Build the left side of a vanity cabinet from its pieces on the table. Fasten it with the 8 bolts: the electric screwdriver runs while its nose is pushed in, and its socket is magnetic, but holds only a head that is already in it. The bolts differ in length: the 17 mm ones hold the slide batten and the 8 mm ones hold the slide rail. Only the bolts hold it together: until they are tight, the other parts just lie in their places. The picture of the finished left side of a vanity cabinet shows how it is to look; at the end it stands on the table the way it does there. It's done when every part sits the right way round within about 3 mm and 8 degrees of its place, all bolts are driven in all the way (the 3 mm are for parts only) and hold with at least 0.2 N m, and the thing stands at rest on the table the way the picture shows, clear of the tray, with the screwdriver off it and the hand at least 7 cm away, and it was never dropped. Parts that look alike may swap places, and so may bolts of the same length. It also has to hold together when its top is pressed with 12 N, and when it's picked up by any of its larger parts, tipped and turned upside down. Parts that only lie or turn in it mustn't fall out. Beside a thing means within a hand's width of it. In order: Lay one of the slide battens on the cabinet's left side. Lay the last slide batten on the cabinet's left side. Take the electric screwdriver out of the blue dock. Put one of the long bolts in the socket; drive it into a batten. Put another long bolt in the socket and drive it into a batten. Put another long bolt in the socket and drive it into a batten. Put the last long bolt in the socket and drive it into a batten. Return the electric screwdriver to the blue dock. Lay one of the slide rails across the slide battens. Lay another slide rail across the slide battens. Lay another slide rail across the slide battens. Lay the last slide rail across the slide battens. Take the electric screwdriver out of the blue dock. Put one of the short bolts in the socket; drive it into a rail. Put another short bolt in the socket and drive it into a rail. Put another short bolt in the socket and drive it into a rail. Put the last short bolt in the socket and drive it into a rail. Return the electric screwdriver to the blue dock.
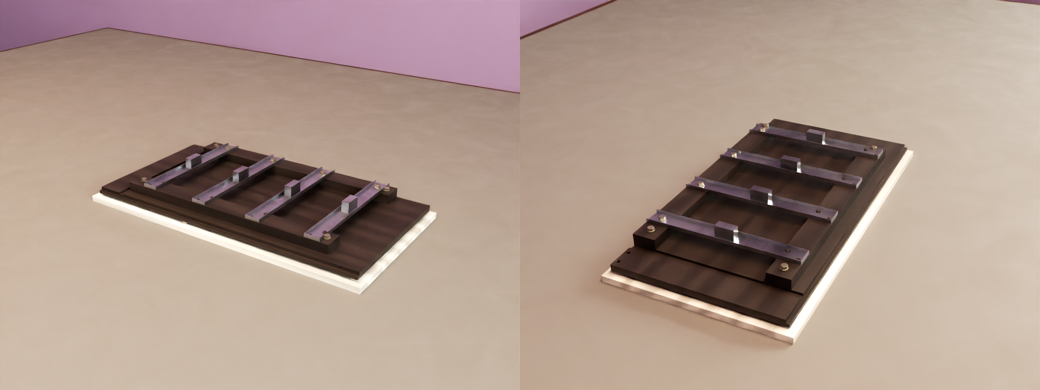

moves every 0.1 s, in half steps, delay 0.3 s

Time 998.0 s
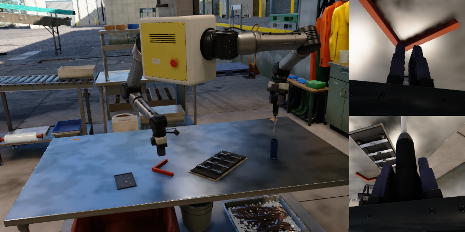C518 R625627667482597481571499430035e637539607 L468685646504600502530501405010e427608711

L419530442500492500500
L421528442500492500500
L420528444500494500500e474506455
L422526449499494497500
L437522461501494498500
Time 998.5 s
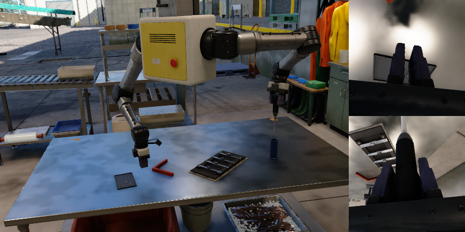C518 R625627667482597481571499430035e637539607 L445693630504600502536500407010e417610699

L457514472500496500500
L477508486
hold
hold
hold
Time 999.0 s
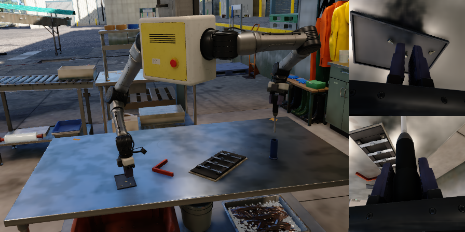C518 R625627667482597481571499430035e637539607 L428699619505600502541500409010e411611687

hold
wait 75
L502504501501498496500
L504510499503498491500
L506516500507498486500e505508487
L508520501508496484500
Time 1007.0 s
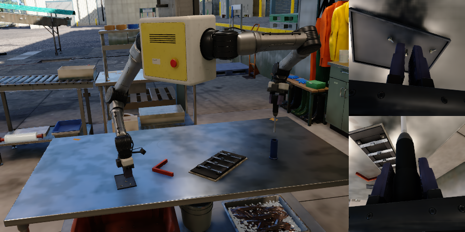C518 R625627667482597481571499430035e637539607 L428699619505600502541500409010e411611687

L506518502504498489500
L500514500
L500510500501500498500
L501508498
hold
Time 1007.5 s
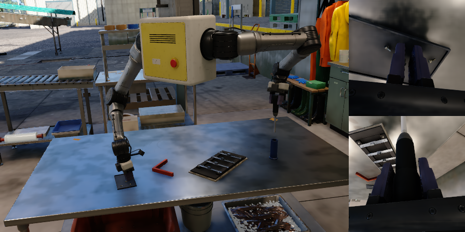C518 R625627667482597481571499430035e637539607 L429703619516598507543500410010e411612684

hold
L500500500500500500497
hold
hold
L501500503500500500504
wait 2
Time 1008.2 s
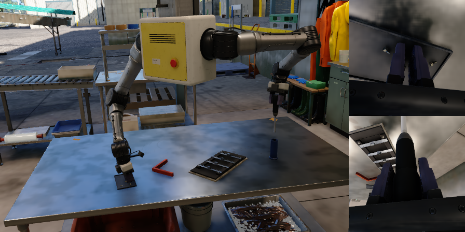C518 R625627667482597481571499430035e637539607 L429705619517598507543499410010e412613682

hold
hold
L500500500
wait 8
L500500500
L498500499499500502500
L496502499498500506500
L496502499497500509500
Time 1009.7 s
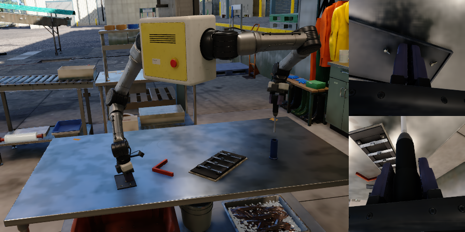C518 R625627667482597481571499430035e637539607 L429705619517598507543499410004e412613683

L497502497493500513500
L499504497493500513500
L500504500497500509500
L500504500498500506500
hold
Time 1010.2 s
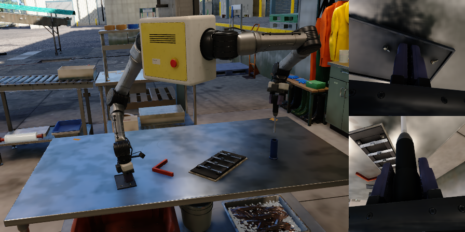C518 R625627667482597481571499430035e637539607 L428705619509600504543499410004e412613683

hold
L500504500500500500497
hold
hold
hold
hold
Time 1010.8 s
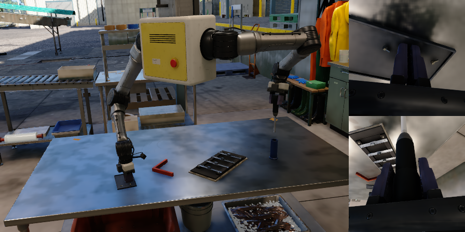C518 R625627667482597481571499430035e637539607 L428705619505600502543500410004e413613684

hold
L499504502500500500504
hold
hold
hold
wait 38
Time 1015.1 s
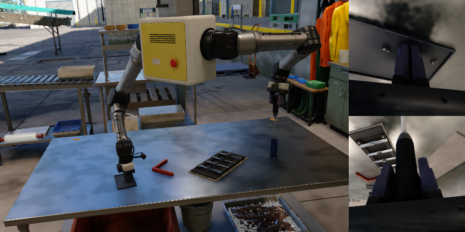C518 R625627667482597481571499430035e637539607 L428705619505600502543499410002e413613684

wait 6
R489496502 L501498503
R475494506500502500500 L501492503
R450490510501506498500 L505482504498498499500
R428486513501510498500 L513472507496496499500
R411482518502512501500 L531470521489492500500e503486539
R407482518499514502500 L549472536482486502500
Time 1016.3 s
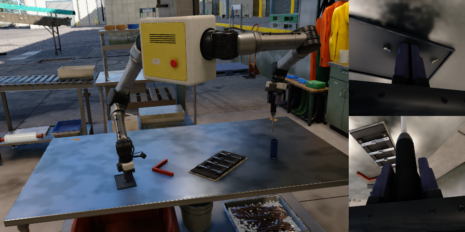C518 R621626668482597481570499429035e637539607 L429704619505600502543499410002e413613684

R406482520500514500500e486486540 L566476548477480505500
R402482519500512500500 L575478552473478505500e524480572
R402482519502512501500 L579478553471478505500
R404484519499514502500e476492549 L581478554472478507500
R404482519499514502500 L579476553471480509500
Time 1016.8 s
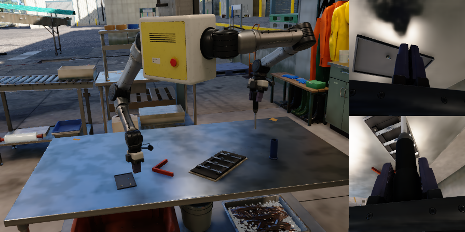C518 R596622672481597484562499421035e634536614 L441696627503599487554488417002e414608696

R405486518500512500500 L580478556471480509500e548478568
R405484518502512501500 L578476555471478511500
R406484520500512500500 L579476553471480511500
R404484519499514502500 L580474551472480513500
R404482519499514502500e454492558 L577474552473482516500e569474556
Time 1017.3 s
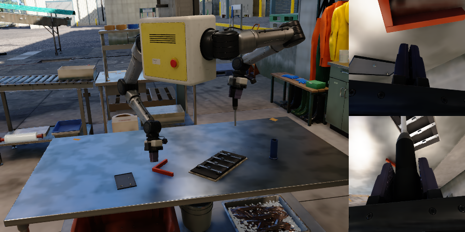C518 R570618677479597487552499414035e627534628 L463690642501592462571472435002e423603715

R407482518500512500500 L577476552471482515500
R409482519502512501500 L578476555471482517500
R421488515501510503500 L576474554472482520500
R442494509499508502500 L577474552472484520500
R468500506 L578474551472484520500
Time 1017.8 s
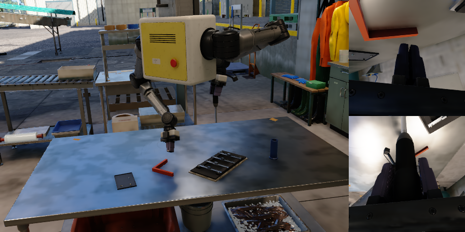C518 R543614682477597489541499409035e615532644 L484683657499579439585468458002e440596731

R488504504 L578472551472484520500
R497504501 L577472552474486520500
L576472554473488522500
L576474554473490522500
L577474552473490522500e563510495
